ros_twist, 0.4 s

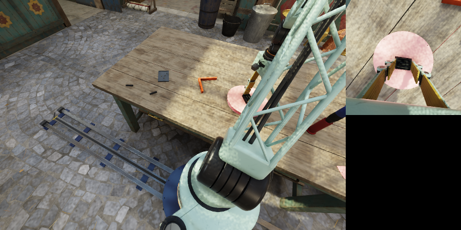R 273 -491 67, -4 2 -100, 90 -42 -5, 58. Base. Camera 41 174 663, 48 -29 -83, -51 -86 0

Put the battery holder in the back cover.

twist: {linear: {x: 0.000, y: 0.002, z: -0.006}, angular: {x: -0.02, y: -0.06, z: 0.00}}
gripper: {position: 0.048}
cmd_vel: {linear: {x: 0.000, y: 0.000}, angular: {z: 0.000}}
